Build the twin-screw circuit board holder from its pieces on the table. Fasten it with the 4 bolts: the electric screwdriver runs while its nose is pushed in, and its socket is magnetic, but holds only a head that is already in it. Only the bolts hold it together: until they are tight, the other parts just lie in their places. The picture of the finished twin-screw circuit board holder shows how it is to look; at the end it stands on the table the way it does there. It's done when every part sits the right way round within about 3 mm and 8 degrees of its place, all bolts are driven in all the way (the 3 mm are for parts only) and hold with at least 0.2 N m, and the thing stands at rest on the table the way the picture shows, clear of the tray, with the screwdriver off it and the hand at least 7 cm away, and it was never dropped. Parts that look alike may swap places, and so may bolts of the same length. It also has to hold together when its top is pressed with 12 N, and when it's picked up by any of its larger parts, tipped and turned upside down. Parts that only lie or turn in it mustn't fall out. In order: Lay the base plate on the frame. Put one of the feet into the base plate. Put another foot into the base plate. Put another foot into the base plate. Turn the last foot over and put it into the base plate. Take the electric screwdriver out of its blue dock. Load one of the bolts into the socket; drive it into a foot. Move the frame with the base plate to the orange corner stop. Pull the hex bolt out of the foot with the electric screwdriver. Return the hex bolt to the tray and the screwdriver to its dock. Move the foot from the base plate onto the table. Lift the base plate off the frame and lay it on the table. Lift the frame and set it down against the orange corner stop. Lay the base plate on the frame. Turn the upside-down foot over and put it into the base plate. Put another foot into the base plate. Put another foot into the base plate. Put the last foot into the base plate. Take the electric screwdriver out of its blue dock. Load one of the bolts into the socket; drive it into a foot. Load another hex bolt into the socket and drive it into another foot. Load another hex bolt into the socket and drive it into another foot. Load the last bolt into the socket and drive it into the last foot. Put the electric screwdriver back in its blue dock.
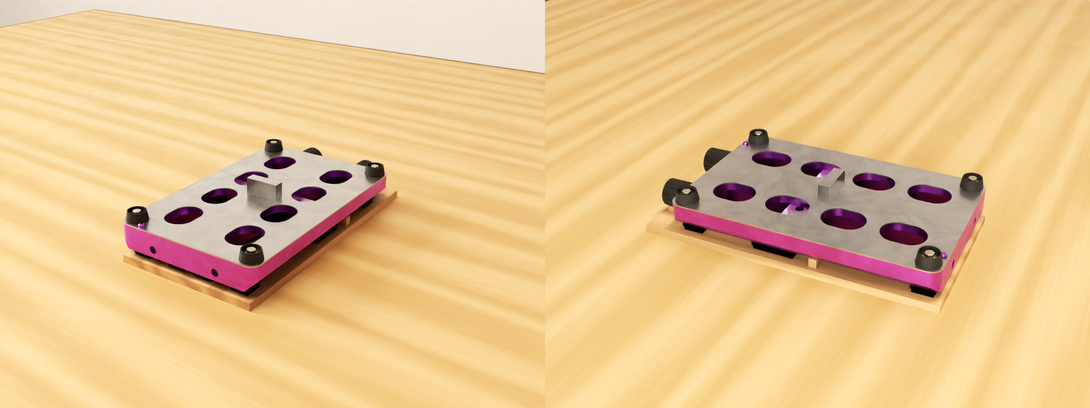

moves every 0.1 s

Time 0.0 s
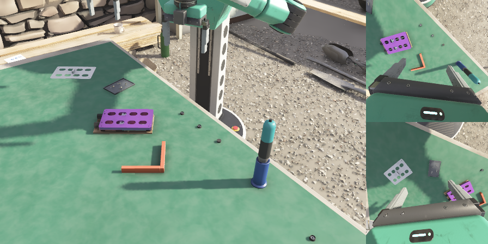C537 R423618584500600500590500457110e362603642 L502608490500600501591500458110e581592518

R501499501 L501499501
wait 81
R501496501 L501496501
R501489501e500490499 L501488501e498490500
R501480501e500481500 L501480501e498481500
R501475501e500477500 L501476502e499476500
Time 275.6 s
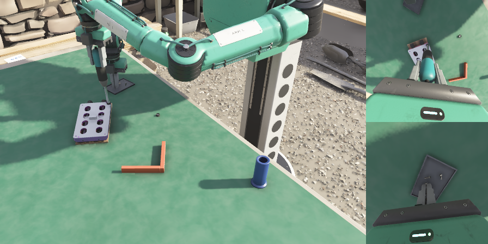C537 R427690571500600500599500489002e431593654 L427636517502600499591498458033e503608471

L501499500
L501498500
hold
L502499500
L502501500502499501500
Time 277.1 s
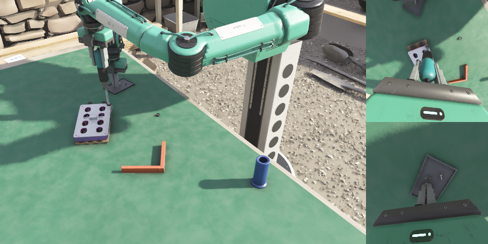C537 R427690571500600500599500489002e431594654 L428638520502600499591498458033e503602468

Re499499498 L502503501
L502502501503499502500
L502501501
L502502502
L501503503
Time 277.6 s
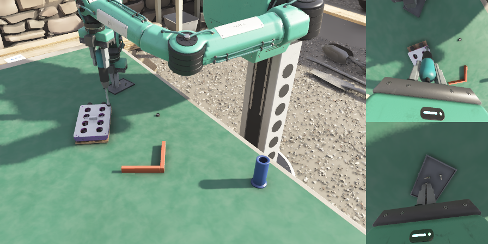C537 R427690571500600500599500489002e431593654 L429639520501600500591499459033e503602468

L501503503
L502503502
L502503502
L502503502503500502500
L502503502
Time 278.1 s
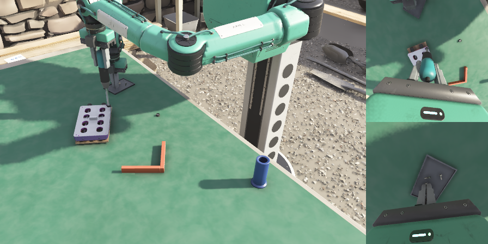C537 R427690571500600500599500489002e431593654 L429640522502600499591498459032e503602469

L502503501
L503504502
hold
L501502500
hold
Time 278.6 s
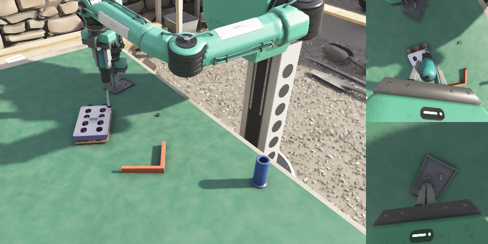C537 R427690571500600500599500489002e431593654 L430641523502600501591499460033e503603469

hold
L500502499
L500501499
hold
hold
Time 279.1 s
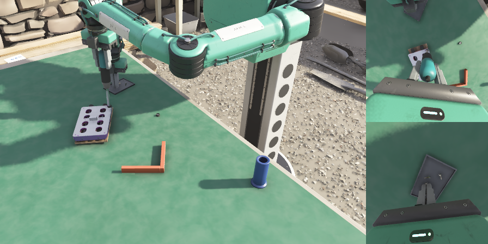C537 R427690571500600500599500489002e431593654 L430641522501600503591500460034e504604467

hold
hold
hold
hold
hold
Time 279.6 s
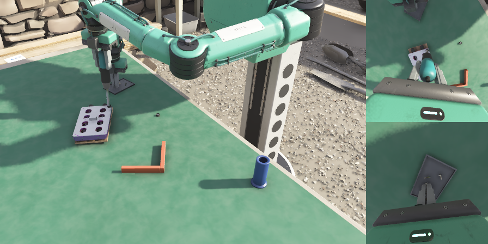C537 R427690571500600500599500489002e431593654 L430641522500600502592501460033e504604467

hold
hold
hold
hold
hold
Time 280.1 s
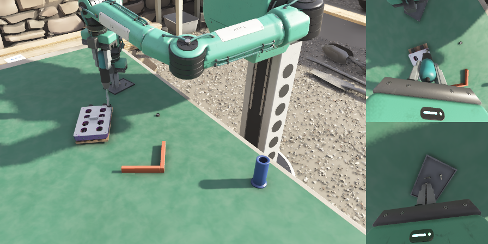C537 R427690571500600500599500489002e431593654 L430641523500600503591501459033e504604467

hold
hold
hold
hold
L501502500
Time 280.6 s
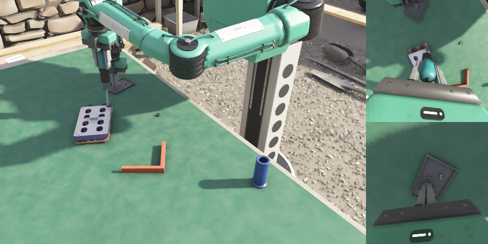C537 R427690571500600500599500489002e431593654 L430641523499600502591502459033e504604467

L501501500
hold
hold
hold
hold
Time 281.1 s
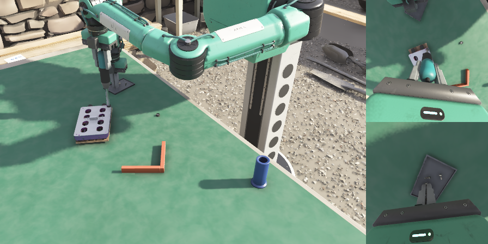C537 R427690571500600500599500489002e431593654 L430641523499600503591502459033e504604467

hold
hold
hold
hold
hold
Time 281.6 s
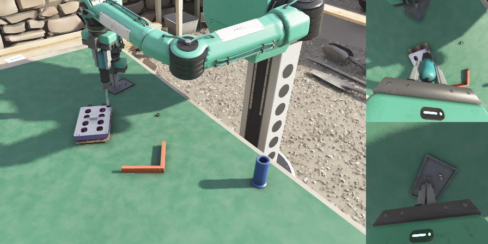C537 R427690571500600500599500489002e431593654 L430641523499600503591502459033e504604467

hold
hold
hold
hold
hold
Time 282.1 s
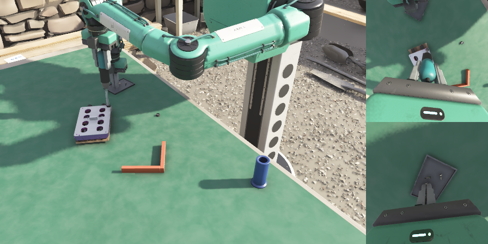C537 R427690571500600500599500489002e431593654 L430641523499600503591502459033e504604467

hold
hold
hold
hold
hold
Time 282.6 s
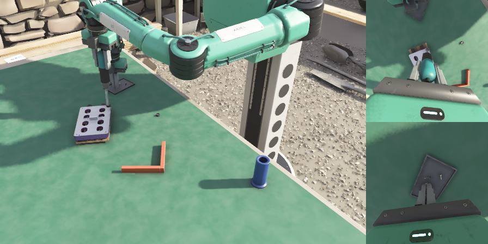C537 R427690571500600500599500489002e431593654 L430641523498600502591502459033e504604467

hold
L502500500
L502498500
hold
hold
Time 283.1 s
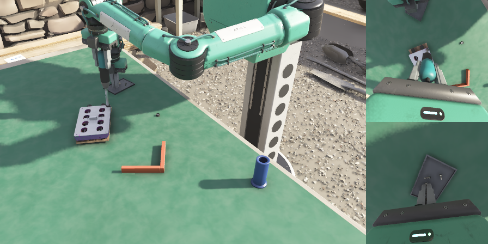C537 R427690571500600500599500489002e431593654 L430641523498600503591502459033e504604467

L502499500
hold
L502500500
L502499500
hold
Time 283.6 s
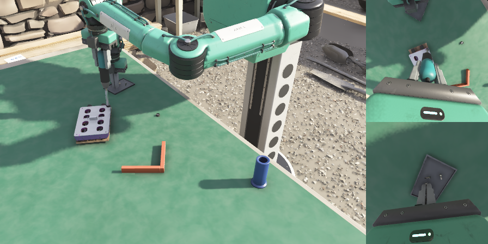C537 R427690571500600500599500489002e431593654 L430641523498600502591502459033e504604467

hold
L502499499500500499500
hold
L502499500
hold
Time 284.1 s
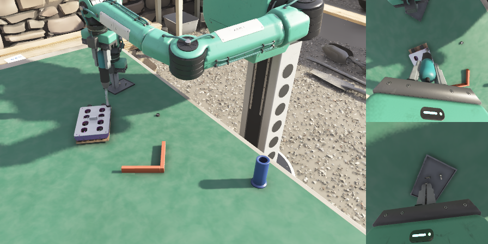C537 R427690571500600500599500489002e431593654 L430641523499600503591502459033e504604467

hold
hold
hold
hold
hold
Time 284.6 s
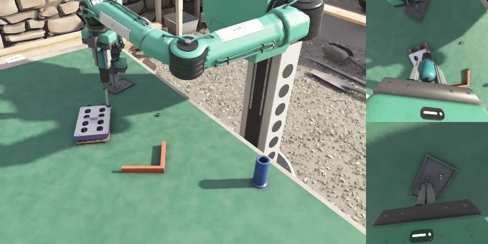C537 R427690571500600500599500489002e431593654 L430640523499600503591502459033e504604467

hold
hold
hold
L502501500
L502500500
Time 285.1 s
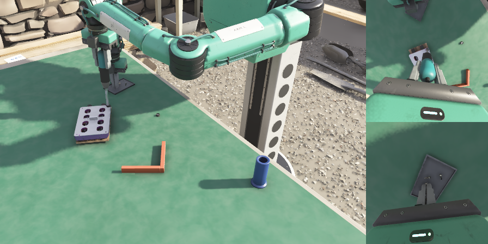C537 R427690571500600500599500489002e431593654 L430641523499600503591502459033e504604467

hold
hold
L501500499
hold
hold
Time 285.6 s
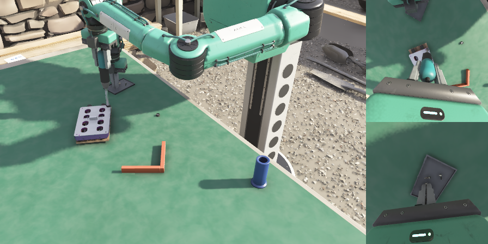C537 R427690571500600500599500489002e431593654 L429640523499600503591502459033e504604467

hold
hold
hold
L502499500
hold
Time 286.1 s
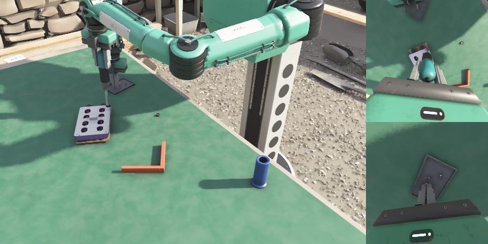C537 R427690571500600500599500489002e431593654 L429640523499600503591502459033e504604467

L502501500
L502500499
L502499499
hold
hold
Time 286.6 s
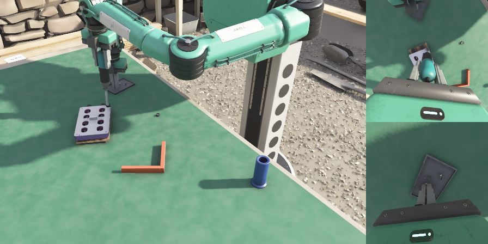C537 R427690571500600500599500489002e431593654 L429640523498600503591503459032e504604467

hold
hold
hold
L502501500
L502500500
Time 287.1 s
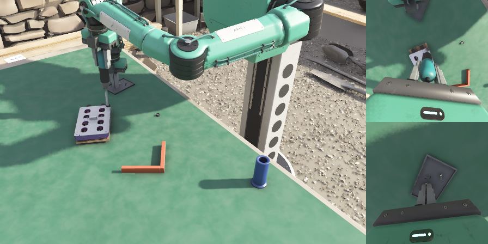C537 R427690571500600500599500489002e431593654 L429641523498600503591503459033e504604467

hold
hold
hold
hold
hold
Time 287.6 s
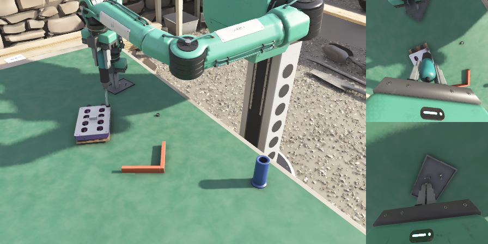C537 R427690571500600500599500489002e431593654 L429640523498600503591503459033e504604467

hold
hold
hold
hold
hold
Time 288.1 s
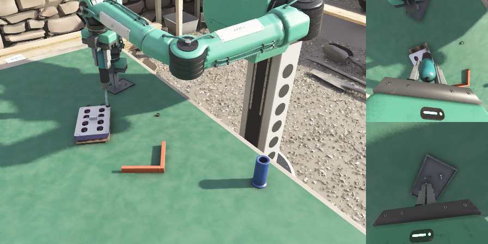C537 R427690571500600500599500489002e431593654 L429640523498600503591503459033e504604467

hold
hold
hold
hold
hold
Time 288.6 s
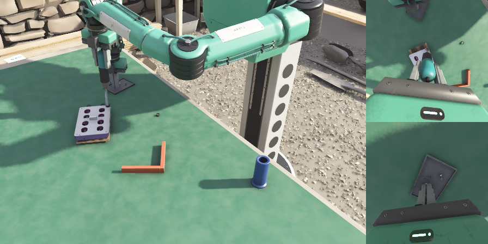C537 R427690571500600500599500489002e431593654 L429640523498600503591503459033e504604467

L503501499
L503500499
L502500499
L502499499
hold
